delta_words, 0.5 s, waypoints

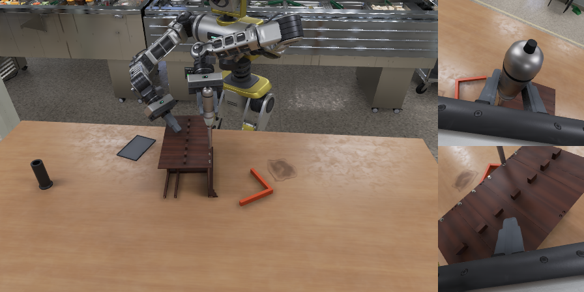R -163 717 1038, 60 66 -45, -60 0 -80, 0. L -41 579 934, 12 57 -81, -99 0 -14, 34. Base. Camera 888, -1 61 79, 100 1 0

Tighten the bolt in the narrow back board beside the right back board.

R left 1 down 7 away 1 tipaway 1 tipleft 1 open 1 L right 2 up 11 near 37 tipaway 0 close 10 B500500500
